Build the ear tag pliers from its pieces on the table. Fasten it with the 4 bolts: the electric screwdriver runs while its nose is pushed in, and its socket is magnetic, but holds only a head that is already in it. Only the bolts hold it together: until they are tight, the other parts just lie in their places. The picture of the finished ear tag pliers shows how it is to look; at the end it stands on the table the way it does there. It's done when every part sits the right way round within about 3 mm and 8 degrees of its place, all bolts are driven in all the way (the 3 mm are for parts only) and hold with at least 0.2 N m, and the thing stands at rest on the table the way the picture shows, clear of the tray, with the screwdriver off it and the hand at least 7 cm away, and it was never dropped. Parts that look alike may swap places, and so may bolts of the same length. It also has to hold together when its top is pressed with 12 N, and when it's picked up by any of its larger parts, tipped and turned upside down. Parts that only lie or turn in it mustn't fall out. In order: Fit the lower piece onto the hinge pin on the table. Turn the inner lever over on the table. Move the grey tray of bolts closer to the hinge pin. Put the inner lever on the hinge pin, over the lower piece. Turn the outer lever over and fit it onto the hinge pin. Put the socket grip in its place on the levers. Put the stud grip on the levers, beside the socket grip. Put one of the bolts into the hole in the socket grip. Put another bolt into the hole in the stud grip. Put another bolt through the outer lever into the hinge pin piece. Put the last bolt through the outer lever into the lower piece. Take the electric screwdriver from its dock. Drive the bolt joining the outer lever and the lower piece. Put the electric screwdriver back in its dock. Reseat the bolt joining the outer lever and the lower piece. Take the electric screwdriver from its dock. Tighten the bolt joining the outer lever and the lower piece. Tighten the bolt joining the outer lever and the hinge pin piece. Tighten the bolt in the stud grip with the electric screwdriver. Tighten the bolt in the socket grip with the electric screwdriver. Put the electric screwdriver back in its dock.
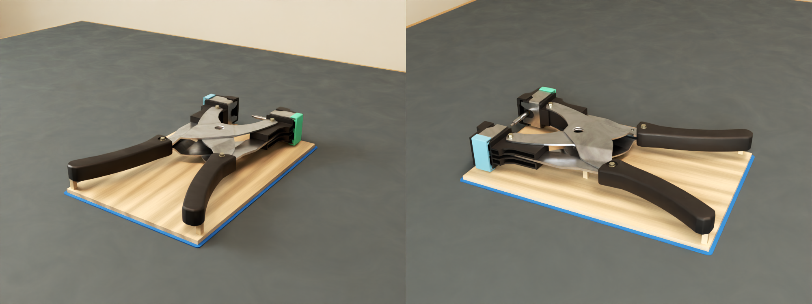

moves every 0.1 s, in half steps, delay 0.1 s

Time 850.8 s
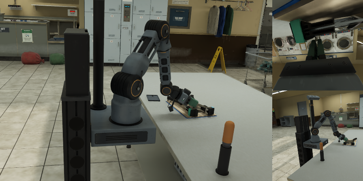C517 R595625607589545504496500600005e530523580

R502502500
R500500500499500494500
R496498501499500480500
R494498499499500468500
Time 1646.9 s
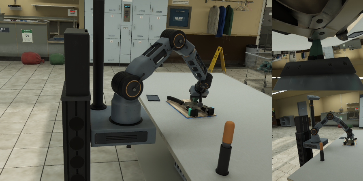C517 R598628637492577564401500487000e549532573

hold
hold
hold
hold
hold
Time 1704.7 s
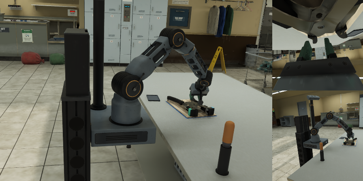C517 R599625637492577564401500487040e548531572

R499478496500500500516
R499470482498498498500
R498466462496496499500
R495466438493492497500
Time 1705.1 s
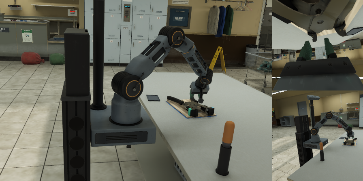C517 R598622637492577564401500487040e546528570

R494468416491490495500
R491470400489488496500
R492474392489486494500
R494474390489484494500
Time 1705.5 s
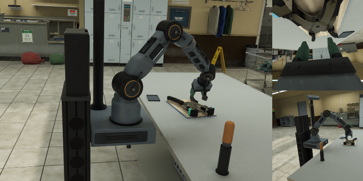C517 R597614620491581558402503481056e542521562

R493474388487484494500
R493474388487486494500
R491474388487486494500
R493476386487484494500
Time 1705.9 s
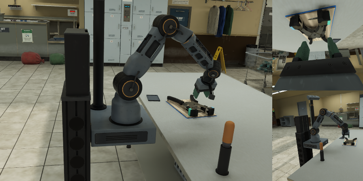C517 R596609599489585551404505471056e536515552

R493476384487484494500
R493474384487486494500
R491472386487486494500
R493472386487486494500
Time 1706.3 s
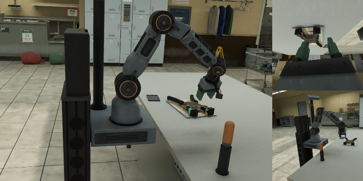C517 R595603572489590542409507460056e530511545

R493472386487486494500
R493472386485484494500
R493474386485484494500
R495474385487486494500
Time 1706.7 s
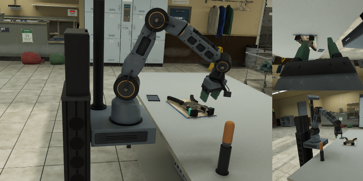C517 R593597549489594532413507450056e525509539

R495474385487486494500
R495474385487486494500
R495472387487484494500
R495474387487484492500
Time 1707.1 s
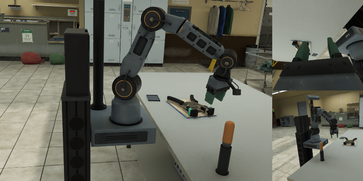C517 R592591525491597523419506441056e522509534

R495476385487486492500
R495478383487486494500
R494478380487486494500
R494486382487486494500
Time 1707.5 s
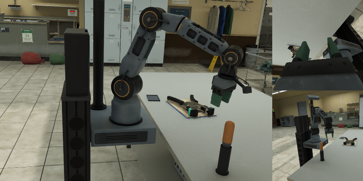C517 R591586501494599514426505433056e522509529

R497494383487486492500
R496504393487486494500
R496510408489488496500
R500514429491490495500
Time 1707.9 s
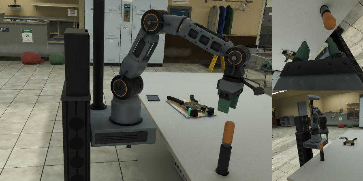C517 R590584478498600505433502426056e525512522

R503514451493494497500
R502508475496496499500
hold
R500500498
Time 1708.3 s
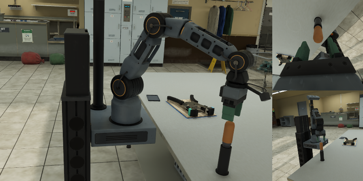C517 R590587467499600501437500422056e527514518

hold
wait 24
R500508500
R500518500500500500492
R500530500
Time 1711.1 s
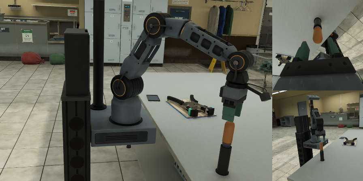C517 R590587467500600500437500422056e527514518

R500540500
R500546500
R502544500
R500540500
